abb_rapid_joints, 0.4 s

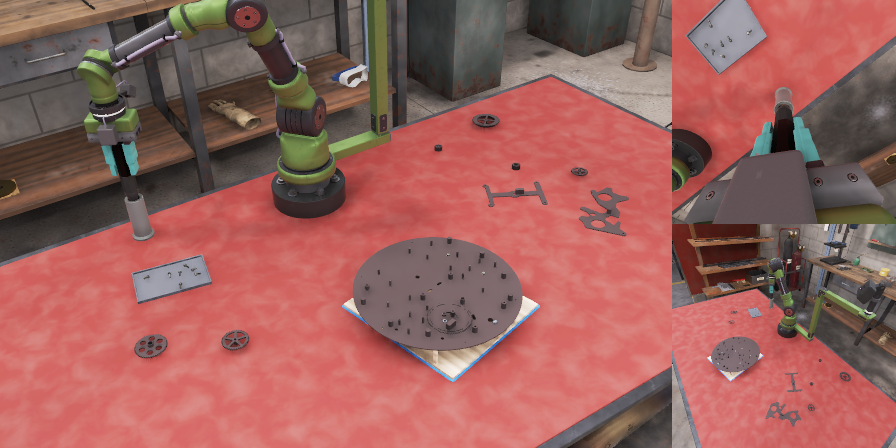R joints 52 22 -62 104 -1 78 -111, -80 -375 177, 0 0 -100, -52 -85 0, 28. Camera 1238 -579 917, -72 37 -59, 50 87 -6
MoveAbsJ [51.6,22.5,-61.7,104.5,-0.7,78.2,-111.0], vmax, fine, tool0;
g_MoveTo 28.4;

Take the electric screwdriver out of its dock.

MoveAbsJ [49.6,17.0,-63.5,96.2,-11.6,91.5,-111.3], vmax, fine, tool0;
g_MoveTo 0.0;
